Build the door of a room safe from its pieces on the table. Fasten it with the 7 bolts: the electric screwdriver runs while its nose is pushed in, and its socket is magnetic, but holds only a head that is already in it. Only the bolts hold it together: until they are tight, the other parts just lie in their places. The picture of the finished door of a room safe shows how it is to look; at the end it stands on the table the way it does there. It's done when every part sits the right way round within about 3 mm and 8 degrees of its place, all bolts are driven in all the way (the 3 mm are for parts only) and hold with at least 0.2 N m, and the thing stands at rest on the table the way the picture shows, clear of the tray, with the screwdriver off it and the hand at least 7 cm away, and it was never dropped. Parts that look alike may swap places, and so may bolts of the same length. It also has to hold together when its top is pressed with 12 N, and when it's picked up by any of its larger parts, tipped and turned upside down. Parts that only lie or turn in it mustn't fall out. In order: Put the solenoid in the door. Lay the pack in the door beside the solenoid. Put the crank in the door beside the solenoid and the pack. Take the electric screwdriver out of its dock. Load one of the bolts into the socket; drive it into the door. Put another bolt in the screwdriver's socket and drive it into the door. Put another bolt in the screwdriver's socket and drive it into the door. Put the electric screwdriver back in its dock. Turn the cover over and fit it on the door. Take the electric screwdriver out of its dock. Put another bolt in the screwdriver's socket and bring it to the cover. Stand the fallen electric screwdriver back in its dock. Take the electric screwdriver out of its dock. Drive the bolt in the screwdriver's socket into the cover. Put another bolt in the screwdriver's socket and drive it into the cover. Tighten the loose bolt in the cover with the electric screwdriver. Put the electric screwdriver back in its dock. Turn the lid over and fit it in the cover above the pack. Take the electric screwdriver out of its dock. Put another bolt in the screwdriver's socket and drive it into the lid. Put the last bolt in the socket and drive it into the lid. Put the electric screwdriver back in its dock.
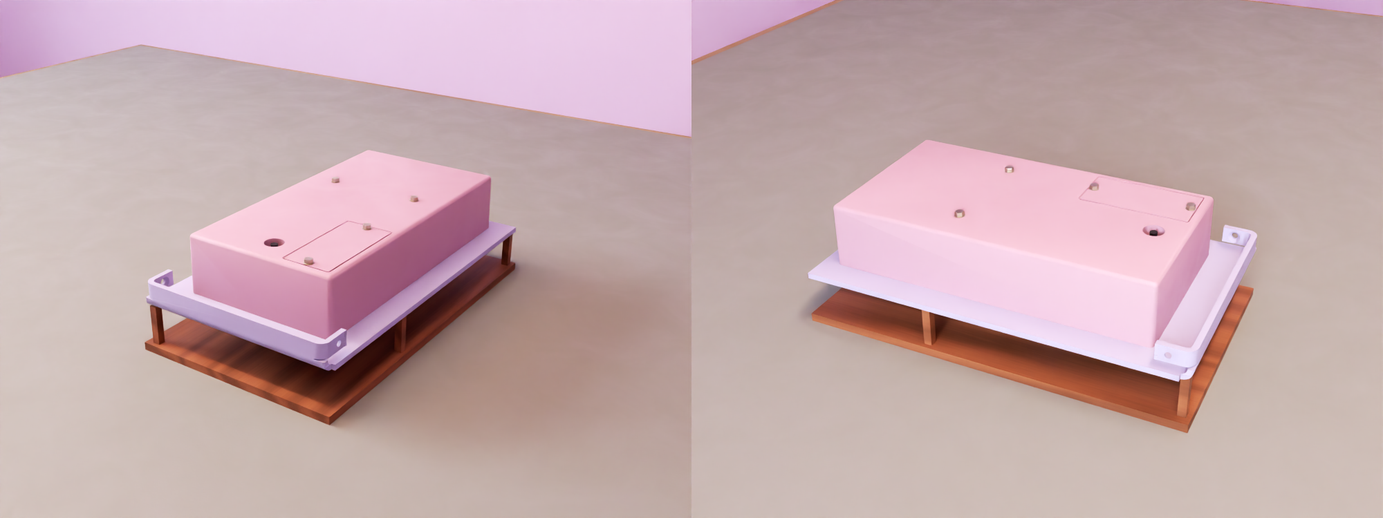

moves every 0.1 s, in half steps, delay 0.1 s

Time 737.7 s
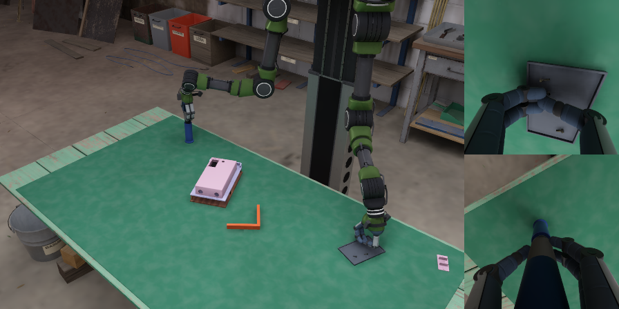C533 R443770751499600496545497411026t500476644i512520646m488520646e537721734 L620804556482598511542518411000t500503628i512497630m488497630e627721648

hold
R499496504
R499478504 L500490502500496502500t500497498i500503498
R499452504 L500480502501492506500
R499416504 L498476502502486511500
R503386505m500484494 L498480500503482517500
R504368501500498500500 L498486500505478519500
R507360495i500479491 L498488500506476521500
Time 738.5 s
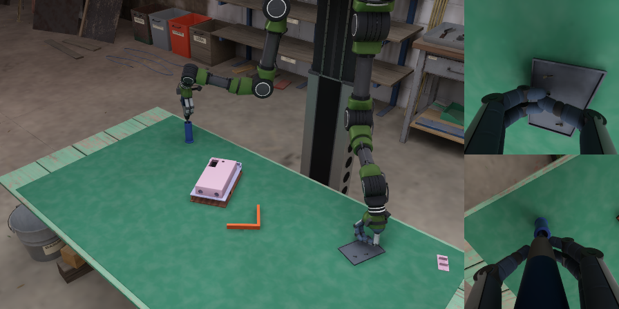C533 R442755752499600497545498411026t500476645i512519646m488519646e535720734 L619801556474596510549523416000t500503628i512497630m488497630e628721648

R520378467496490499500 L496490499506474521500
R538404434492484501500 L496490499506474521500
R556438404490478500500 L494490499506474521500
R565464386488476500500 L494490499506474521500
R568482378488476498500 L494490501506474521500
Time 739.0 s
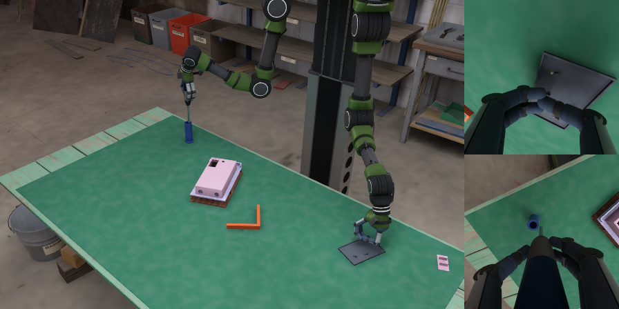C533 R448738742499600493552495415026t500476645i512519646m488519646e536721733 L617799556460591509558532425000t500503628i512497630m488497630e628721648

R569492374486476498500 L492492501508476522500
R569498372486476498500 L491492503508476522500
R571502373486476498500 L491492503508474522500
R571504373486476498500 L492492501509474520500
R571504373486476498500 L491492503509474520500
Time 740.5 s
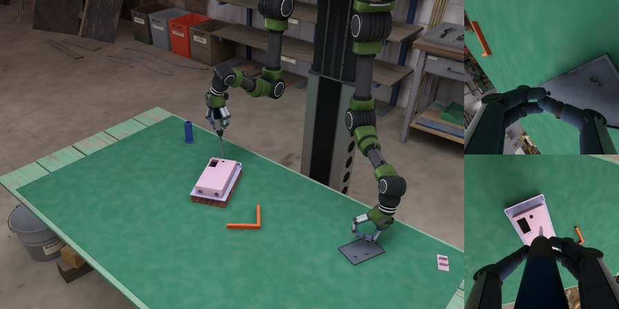C533 R489740664515595472584473452026t500476645i512519646m488519646e545721730 L611794555426567492566569471000t500503628i512497630m488497630e629721648

R570504370490478490500 L491492503513474519500
R569504372490478490500 L489492502513474517500
R569502372490478490500 L490494500513474517500
R569502372490478490500 L488494500513476517500
R569504374490478490500 L489494502513476517500
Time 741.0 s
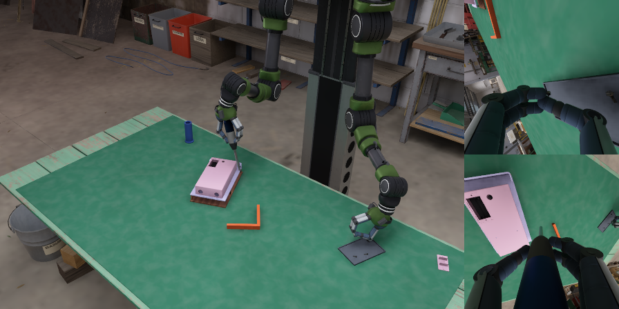C533 R502741638525592469588465467026t500476645i512519646m488519646e540720719 L608793555421559484561578489000t500503628i512497630m488497630e629721648

R567504374492478488500 L487492504515476517500
R565506373492480488500 L487492504515474517500
R565504371492480488500t500519493 L487490504515474517500
R564504371492480488500 L487490504516474515500
R565502371494480489500 L487490504516476515500
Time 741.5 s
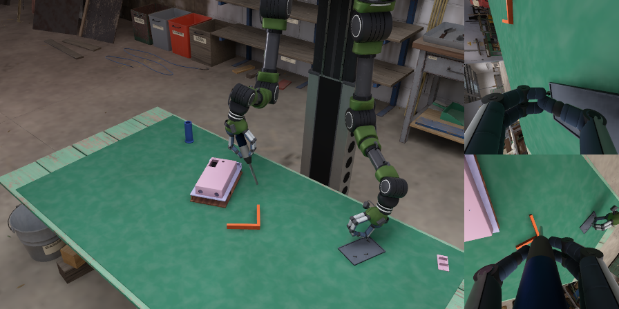C533 R514742616535589469589458480026t500476645i512519646m488519646e537716704 L606792555419553477554584505000t500503628i512497630m488497630e629721649

R565502373494480489500 L487490502516476515500
R569502374494480489500i500480492 L487492502516476515500
R569504374494480487500 L489492502518476515500
R569504374496480487500 L489492502518476515500
R567504374496480487500t500520493 L487492504518476515500
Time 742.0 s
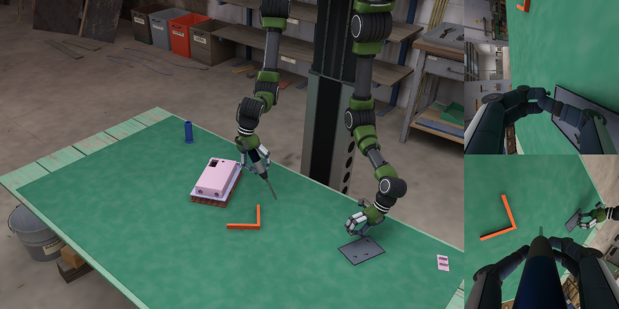C533 R527744591546584472587451494026t500475645i512518646m488519646e537707685 L604790555418548469543587523000t500503628i512497630m488497630e629721650

R567506374496480489500 L487492504518476513500
R564506379496482489500 L485492503520476514500
R563506387498484489500 L485490503520476514500
R553508408497488491500i500481492 L487490504520476514500
R545510429499490494500 L487490506520476514500
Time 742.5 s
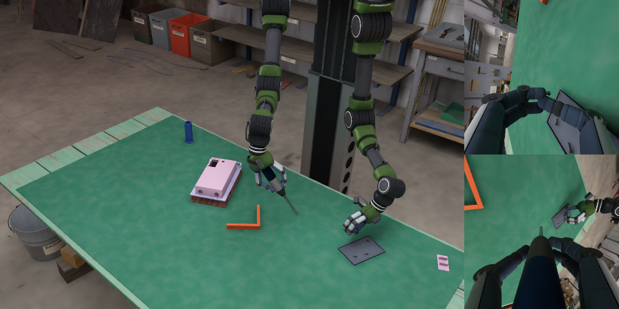C533 R540746567556580478583444506026t500475645i512518646m488519646e537689664 L601789555420545461529587541000t500503628i512497630m488497630e629721651

R532510455499494496500 L487490506520476514500
R523508472 L487490506520478514500
R515506486m500485495 L489492504515484509500
R507502495498500500500 L493494503509490506500
L498496502
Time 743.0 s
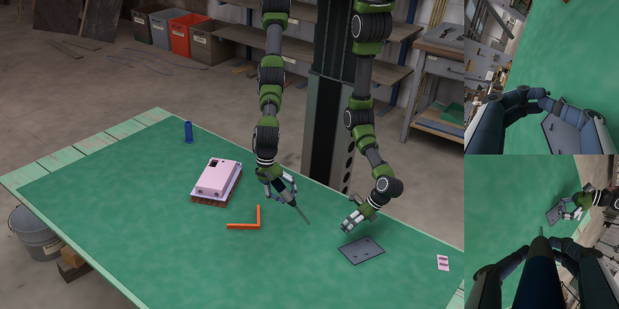C533 R546748558559578480581442509026t500475645i512518646m488519646e538678655 L598788555422544455515582555000t500503628i512497630m488497630e628721652

hold
hold
hold
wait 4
R499494504 L495496503506494503500
R502492502 L491494503511486506500
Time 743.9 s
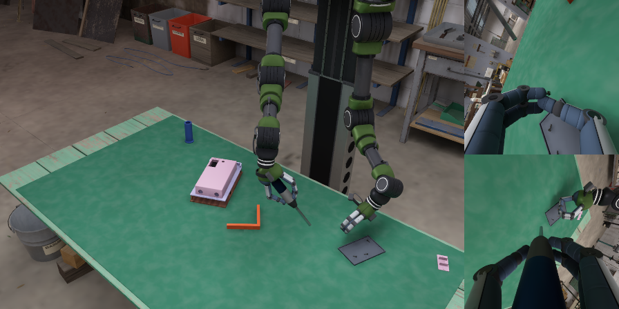C533 R546748558559578480581442509026t500475645i512518646m488519646e538678655 L598788555422544455514582556000t500503628i512497630m488497630e629721652

L487492504519482509500
L487490504520480512500
L487488504522478512500
L487488502522478512500
L486488501523478510500
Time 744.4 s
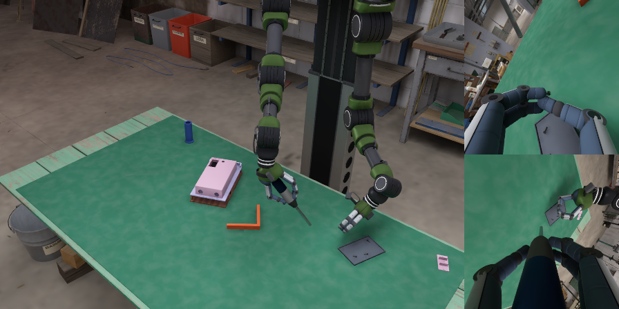C533 R546748557559578480581442509026t500475645i512518646m488519646e538678655 L596786555426545451501574567000t500503628i512497630m488497630e628721653

L486490501525480510500
L486490501525480510500
L486490501525480510500
L486490501525482510500
L487490502525482510500
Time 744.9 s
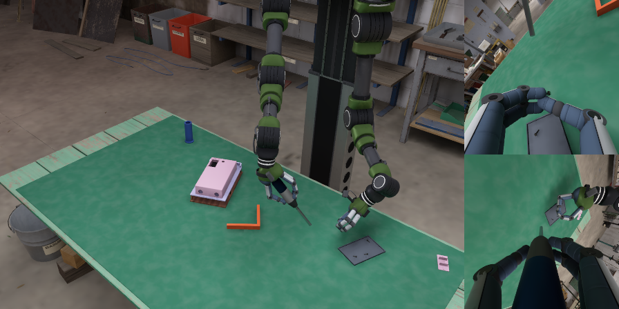C533 R546748557559578480581442509026t500475645i512518646m488519646e538678655 L593785555430549448486562577000t500503628i512497630m488497630e628721652

L487490502527482511500
L487490502527482511500
L486488501527482511500
L485488503527482511500
L485490503527482509500
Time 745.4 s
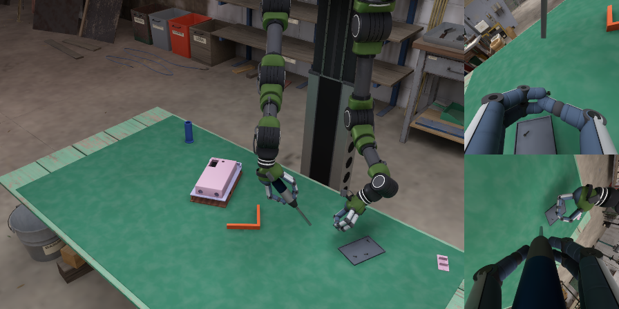C533 R546748557559578480581442509026t500475645i512518646m488519646e538678655 L591783554433554449471544585000t500503628i512498630m488497630e628721651

Ri500482493 L485490505527484509500
L485490503527484509500
L486490501527484509500
L486490501529486509500
L486490501529486507500
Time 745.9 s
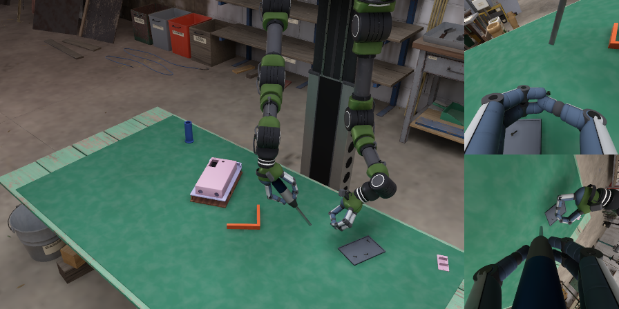C533 R546748557559578480581442509026t500475645i512518646m488519646e538678655 L588782554435559452460528587000t500503628i512498630m488497630e628721649

L486488500529486507500
L486488500529486507500
L486488501529488507500
L484490501529488507500
L484490501529488507500
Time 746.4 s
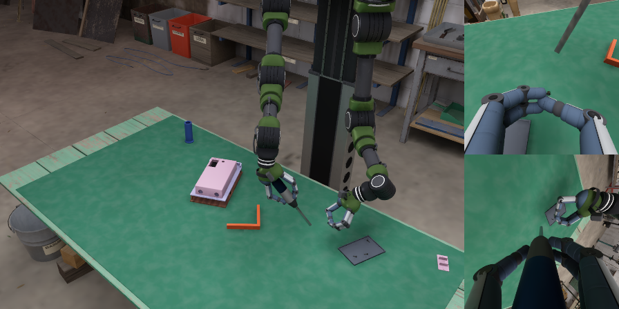C533 R546748557559578480581442509026t500475645i512518646m488519646e538678655 L585780554436565458451508587000t500503628i512498630m488497630e628721646

L484490501531488508500
L486490501531488508500
L486490500531490508500
L486490500531490508500
L484492501532490506500
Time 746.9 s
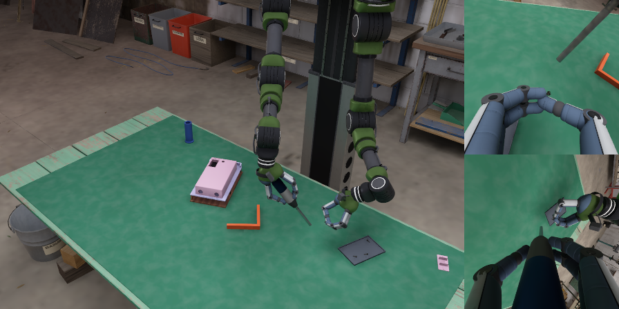C533 R546748557559578480581442509026t500475645i512518646m488519646e538678655 L582779554436569467445488582000t500503628i512498630m488497630e628720641

Rt500521492 L484492501532492506500
L484492499532492506500
L484492499532492506500
L484492499532494506500
L484492501532494506500
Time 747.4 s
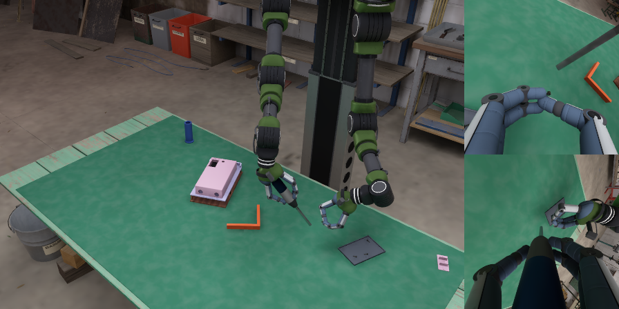C533 R546748557559578480581442509026t500475645i512518646m488519646e538678655 L579778554435573480441467573000t500503628i512498630m488497630e627719635

L484492501532494506500
L484494501532494506500
L486494501532496506500
L486496501528498503500
L487498502526498503500
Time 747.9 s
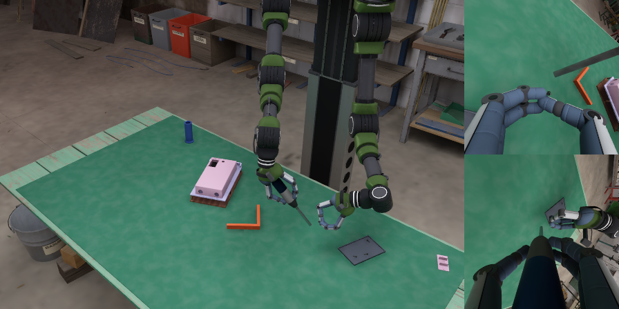C533 R546748557559578480581442509026t500475645i512518646m488519646e538678655 L576777554432573494440450562000t500503628i512498630m488497630e627717628

L487500502520498502500
L487504502514498502500
L489506502508500501500
L491506503504500501500
L493504503
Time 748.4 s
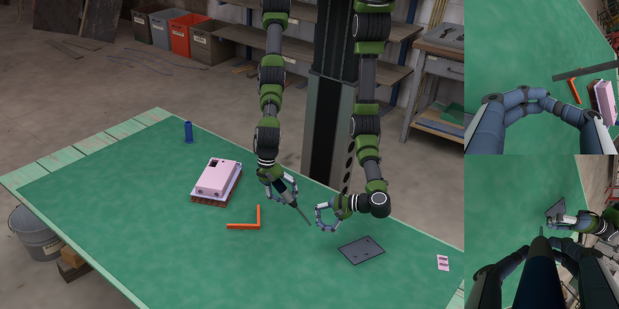C533 R546748557559578480581442509026t500475645i512518646m488519646e538678655 L573778554432573501440443557000t500503628i512498630m488497630e626715624

hold
hold
hold
hold
hold
hold
hold
hold
hold
hold
hold
hold
hold
hold
hold
hold
hold
hold
hold
hold
Ri500483494
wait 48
Rt500522491m500486495
hold
hold
Rt500521492
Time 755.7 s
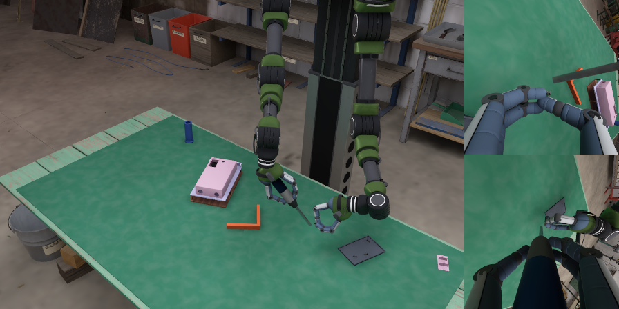C533 R546748557559578480581442509026t500476645i512519646m488519646e538678655 L573779553432573501440443556000t500503628i512498630m488497630e626715623

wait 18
L498500500503500507500
L494502497506500513500
L493502495507500518500
L491502496509498520500
L491502496509498520500
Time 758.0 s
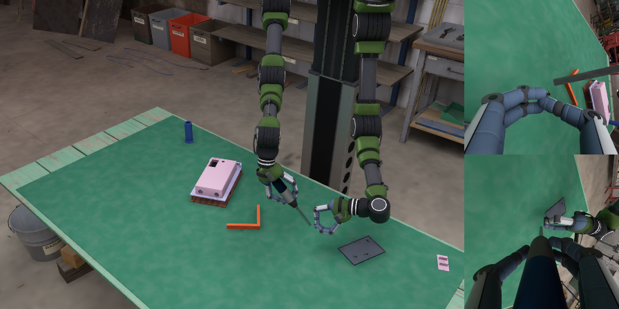C533 R546748557559578480581442509026t500476645i512519646m488519646e538678655 L571779552425566504446436554000t500503628i512498630m488497630e626713618

L490502498509498520500
L489500496505500515500
L488498498504500511500
L488494498
L489492502
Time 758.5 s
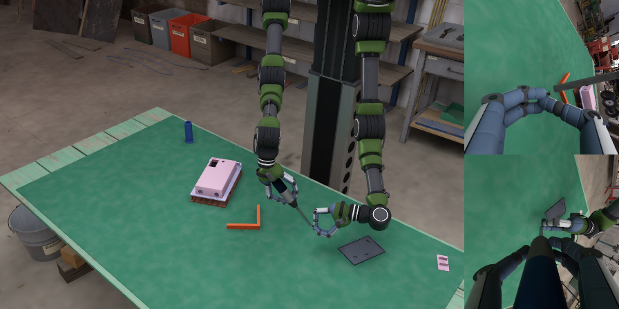C533 R546748557559578480581442509026t500476645i512519646m488519646e538678655 L569780551420559506451429551000t500503628i512498630m488497630e626709610

L491492503
L493492503
hold
L497494504
hold
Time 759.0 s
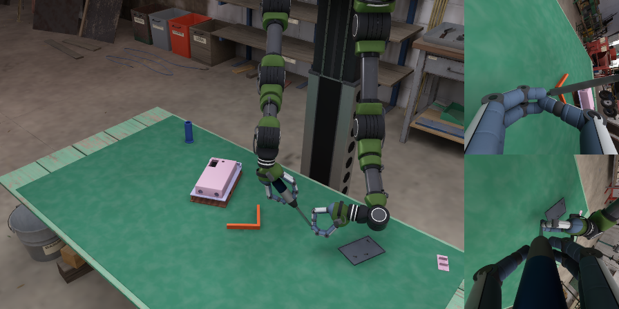C533 R546748557559578480581442509026t500476645i512519646m488519646e538678655 L568779551420559506451429551000t500503628i512497630m488497630e625709610

L497496506
L497498506
hold
L499498504497500495500
L500498502492502488500
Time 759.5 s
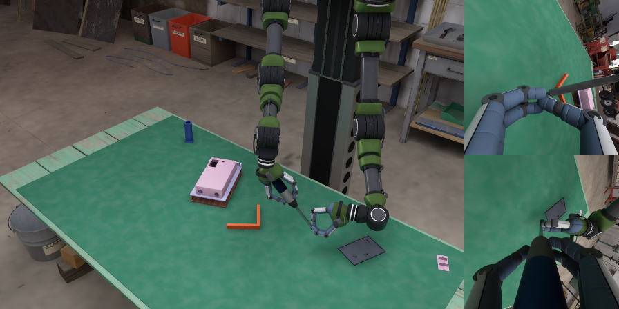C533 R546748557559578480581442509026t500476645i512519646m488519646e538678655 L568779551420559506451429551000t500503628i512498630m488497630e625709611

L502496502487504481500
L504494503484504477500
L504492503482504476500
Rt500521491 L502494502483504479500
L502494502489504484500
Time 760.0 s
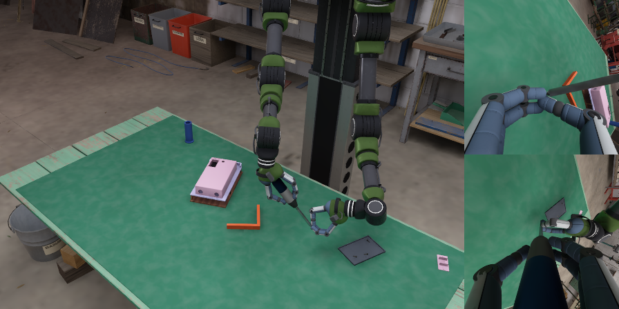C533 R546748557559578480581442509026t500476645i512519646m488519646e538678655 L568779551429570501444442559000t500503628i512498630m488497630e625713618

hold
hold
hold
hold
hold
hold
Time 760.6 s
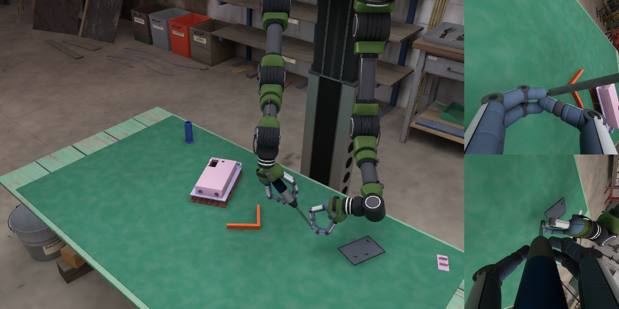C533 R546748557559578480581441509026t500476644i512519646m488519646e538678655 L568779551432573501442446561000t500503628i512498630m488497630e624713620

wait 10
L499496504498498502500
L499496504496494501500
L499496504491490503500
L499496504489488502500
L499498504487484504500
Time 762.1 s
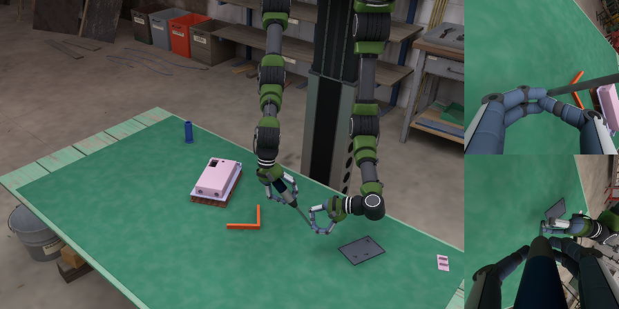C533 R546748557559578480581441509026t500476644i512519646m488519646e538678655 L568779551431573496440447560000t500503628i512498630m488497630e625715623

L499498504487482506500
L499498504485480505500
L501498504485480505500
L501498506485480505500
L501498506485480505500
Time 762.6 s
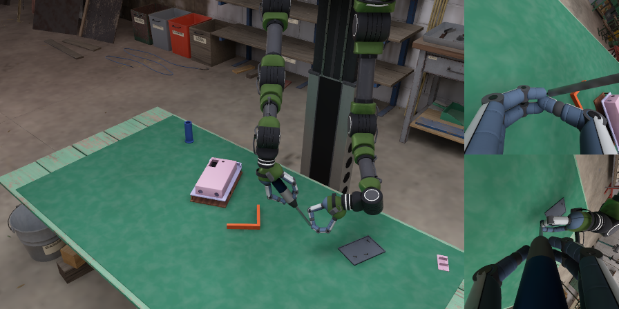C533 R546748557559578480581441509026t500476644i512519646m488519646e538678655 L568779551431569479434451556000t500503628i512498630m488497630e626718633

L499498506485482505500
L499498506485482505500
Rm500485495 L497498504485482505500
L499498504487484504500
L499498504489486502500
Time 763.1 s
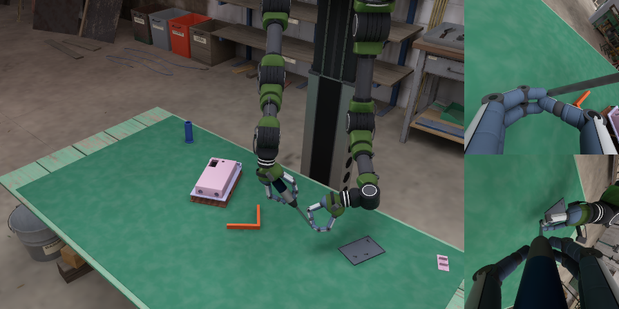C533 R546748557559578480581441509026t500476644i512519646m488519646e538678655 L568779551432564464429454553000t500503628i512498630m488497630e626720642

hold
Rt500521492 L499498504496494501500
hold
hold
hold
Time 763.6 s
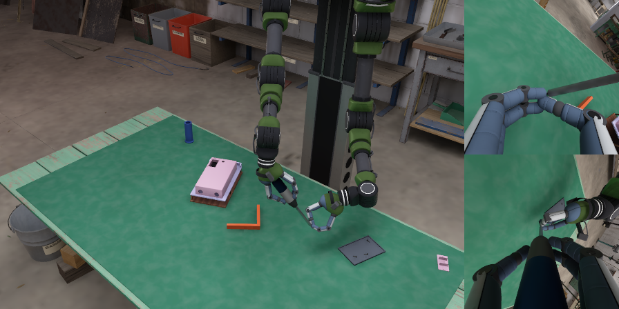C533 R546748557559578480581441509026t500476644i512519646m488519646e538678655 L568779551433563460427454551000t500503628i512498630m488497630e626720644

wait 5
L502498502
L502500502
L504502503
hold
L504500503
Lt500496498
Lm500504498
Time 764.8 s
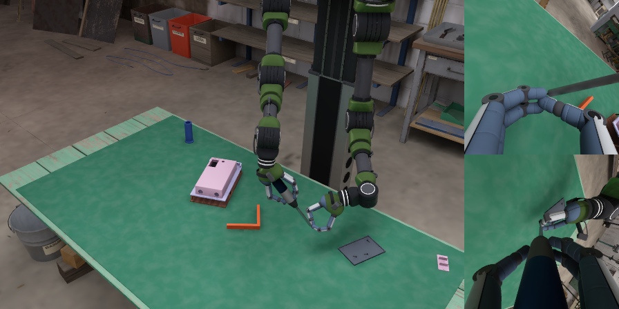C533 R546748557559578480581441509026t500476644i512519646m488519646e538678655 L568779551433563460427454551000t500503628i512498630m488497630e626720644

hold
Lt500497498m500503498
hold
hold
Lt500496498
Lm500504498
hold
Lm500503498
Lt500497498
hold
hold
Lt500496498
hold
hold
hold
hold
Lt500497498
Rm500485494
hold
Lt500496498
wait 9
L500500502t500497498i500501498
Lt500501499i500498499m500499499
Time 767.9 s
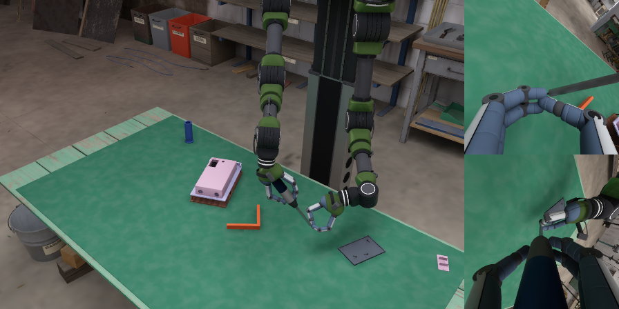C533 R546748557559578480581441509026t500476644i512519646m488519646e538678655 L568779551433563460427454551000t500503628i512498630m488497630e627720644

Lt500507501i500492500m500493500
Lt500509502i500491501m500491501
Ri500483494 Li500492501m500493501
Lt500504501i500496501
hold
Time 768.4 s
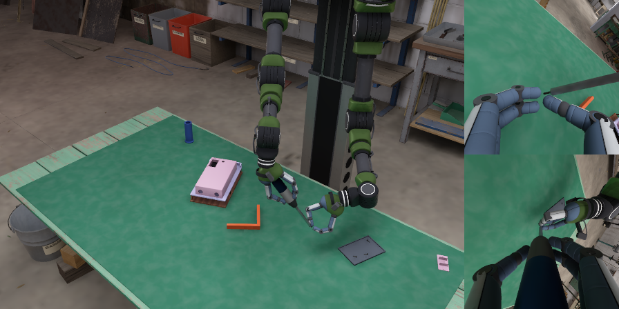C533 R546748557559578480581442509026t500476644i512519646m488519646e538678655 L568780550433563460427454551006t500512629i512489631m488489631e626720644

hold
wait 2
L505494507
L519488520498500500500
R494490509 L530484528492502497500t500501500m500499500
R483480517501498504500 L530488528479504492500
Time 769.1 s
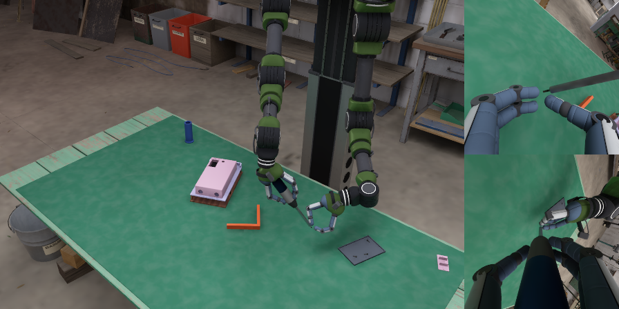C533 R546748557559578480581442509026t500476644i512519646m488519646e538678655 L570779552433563460427455552008t500513629i512488631m488488631e627721647

R465472534503496509500 L525492517466508486500
R446468562503494515500 L519500509458510482500
R430472587505492519500 L518502503455510480500
R422474606504490523500 L516504501453512479500
R417476615506490525500 L516504499453512477500
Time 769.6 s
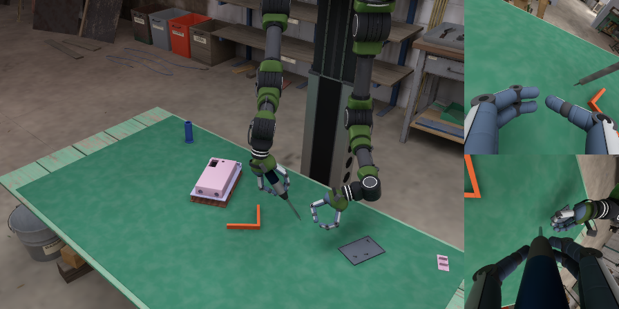C533 R536743568552584484586449511026t500476644i512519646m488519646e536691665 L575778554437558448427478565009t500514629i512488631m488487631e628721653

R417476621505490527500 L516504499453514477500
R417478621505490527500 L516506499453516477500
R420482620505488527500 L517506497453516479500
R422486620507488528500 L519506497455518480500
R422488620507488528500 L519508497455518478500
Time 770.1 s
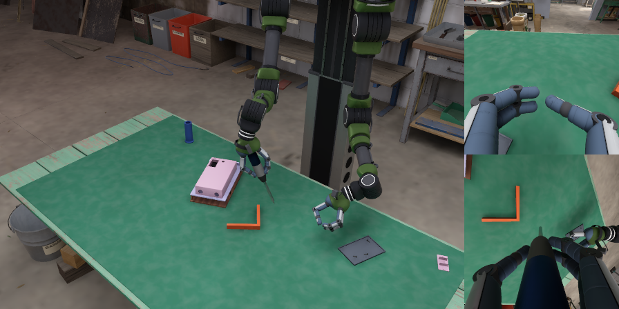C533 R519740591536593489592465516026t500476644i512519646m488519646e535704681 L578780552439548438433511574009t500514629i512488631m488487631e628721656

R423488622507490528500 L519508497457520478500
R421488624507490528500 L517508497457520478500
R421490626505490527500 L517508497457522478500
R421490626507488528500 L517508497458522476500
R421492626507488528500 L517508497458524476500
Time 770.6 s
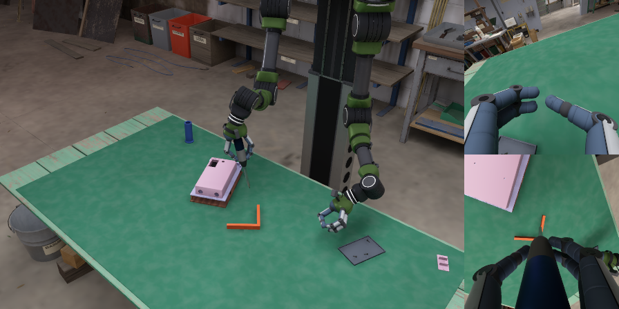C533 R502738617518598495596484522026t500476644i512519646m488519646e536713697 L582782551435538434450545574009t500514629i512488631m488487631e628721656

R419494624507488528500 L517506497459524477500
R422502616505490527500 L517506495459526477500
R433510602506492523500 L515506495461526477500
R449520580505492519500 L515506495461526477500
R469528549 L517508495461528477500
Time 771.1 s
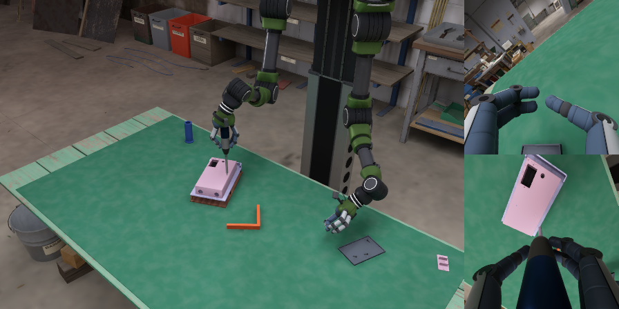C533 R488740637502600500596498528026t500476644i512519646m488519646e538718713 L584783550429530436471570565009t500514629i512488631m488487631e628721654

R485530526 L517508495461528477500
L518508493463530477500
R499510504500500502500 L518508493464530475500
L518508493464530475500
R502498502 L518506493464530475500
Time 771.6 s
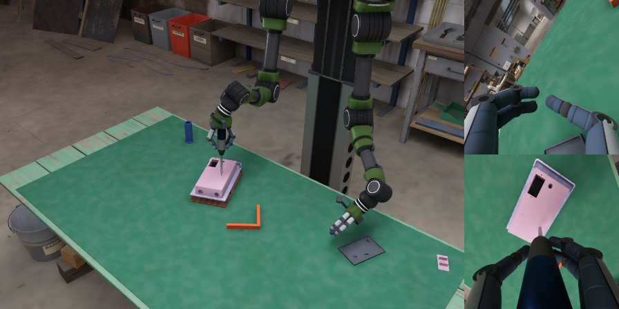C533 R487744639500600500596500529026t500476644i512519646m488519646e539719716 L587785549422527443493586550009t500514629i512488631m488487631e628721651

L518506493466532476500
L518506493468532474500
L518506493468532474500
L518506493468534474500
L518506493468534474500
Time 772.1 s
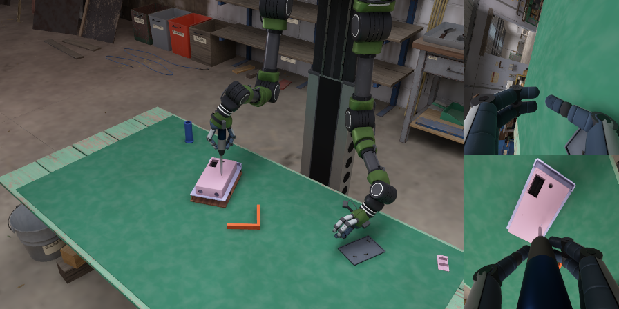C533 R487744639500600500596500529026t500476644i512519646m488519646e539719716 L590786547415529455517594529009t500514629i512488631m488487631e629721647

L516506493470534474500
L516504493470534472500
Ri500482493 L516504493470534472500
L515504495472536473500
L515504495472536473500
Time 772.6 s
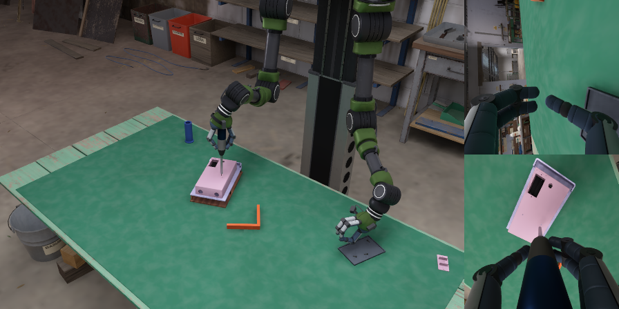C533 R487744639500600500596500529026t500476644i512519646m488519646e539719716 L594788546412538471539592500009t500514629i512488631m488487631e629720643

L516506493475536471500
L514506492475536471500
L514506492475536469500
L514504492475538469500
L514502490477538470500
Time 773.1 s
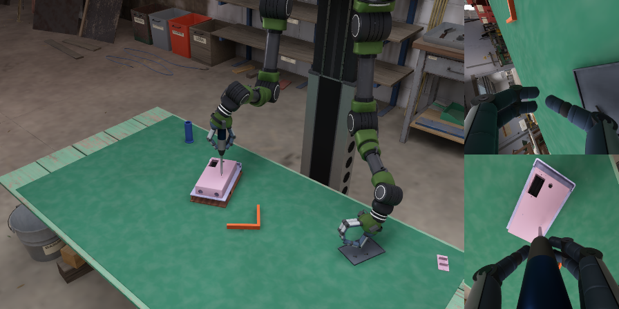C533 R487744639500600500596500529026t500476644i512519646m488519646e539719716 L596790544415550483552582476009t500514629i512488631m488487631e629720640

L514502492477538470500
L514504492479538470500
L515504495479538470500
L515502495481538470500
L515502495481536468500
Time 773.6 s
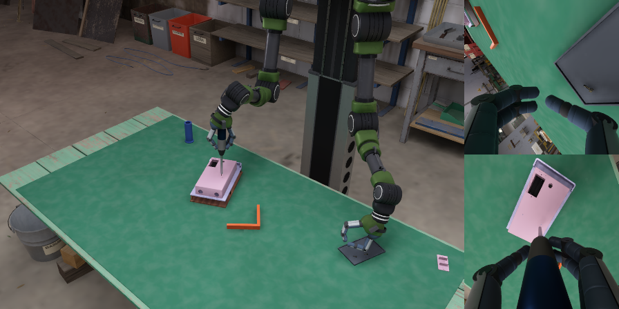C533 R487744639500600500596500529026t500476644i512519646m488519646e539719716 L599791543424565496558565451009t500514629i512488631m488487631e629719637

L513504494481538468500
L511504494482538466500
L511504494482538466500
Rt500520493 L511504494484538467500
Rm500484494 L511502494484538467500
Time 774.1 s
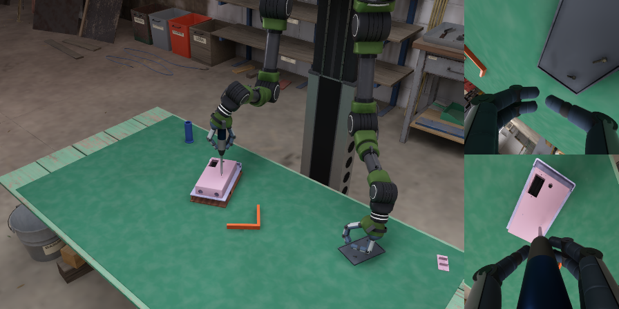C533 R487744639500600500596500529026t500476644i512519646m488519646e539719716 L602793541442581506553543427009t500514629i512488631m488487631e627719635

L511502494486538465500
L511502494486536465500
L509504495486536465500
L509504495488536465500
L509504495488536463500
